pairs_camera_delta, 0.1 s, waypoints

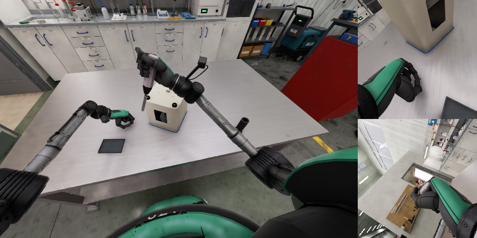R -138 -178 351, -81 3 -59, -38 -79 48, 0, tips 36 66 102, 20 36 70, 5 35 70, -9 30 68, -21 28 67. L -288 42 690, 13 73 68, -65 58 -50, 0, tips 18 -40 105, 20 -53 107, 7 -45 63, -10 -43 56, -22 -42 51. Base. Camera 574, 2 -64 -77

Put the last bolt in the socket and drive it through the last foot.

R: rotation rx=+0.1 ry=-0.1 rz=+0.3 thumb thumb_x=-2 thumb_y=+6 thumb_z=-4 index index_x=+1 index_y=+6 index_z=-17 middle middle_x=-1 middle_y=+8 middle_z=-15 ring ring_x=-1 ring_y=+10 ring_z=-18 little little_x=-2 little_y=+12 little_z=-19 | L: position x=+0 y=-6 z=-15 rotation rx=-6.2 ry=+0.9 rz=-5.6 grip=+1 thumb thumb_x=+0 thumb_y=-2 thumb_z=-1 index index_x=+1 index_y=+4 index_z=-2 middle middle_x=+0 middle_y=+0 middle_z=+0 ring ring_x=+0 ring_y=+0 ring_z=+0 little little_x=+0 little_y=+0 little_z=+0 | base forward=+0 left=+1 turn_left=+0.0
